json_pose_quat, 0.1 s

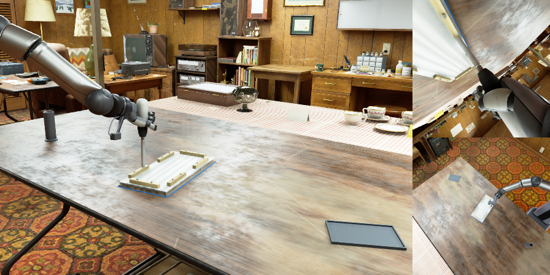R 545 -617 160, 73 -66 -21, 56 74 -37, 0, tips 31 55 86, 17 30 60, 5 29 62, -7 25 59. Base. Camera -271 -1397 438, 77 58 -27, 60 -80 1
{"arm": {"position": [0.545, -0.617, 0.160], "rotation": [0.534, 0.135, 0.764, -0.334], "gripper": 0.000, "thumb": [0.031, 0.055, 0.086], "index": [0.017, 0.030, 0.060], "middle": [0.005, 0.029, 0.062], "ring": [-0.007, 0.025, 0.059]}, "base": [0.000, 0.000, 0.000]}

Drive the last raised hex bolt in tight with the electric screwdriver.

{"arm": {"position": [0.545, -0.617, 0.156], "rotation": [0.535, 0.137, 0.764, -0.335], "thumb": [0.029, 0.060, 0.081], "index": [0.017, 0.037, 0.044], "middle": [0.005, 0.036, 0.041], "ring": [-0.008, 0.034, 0.038]}}
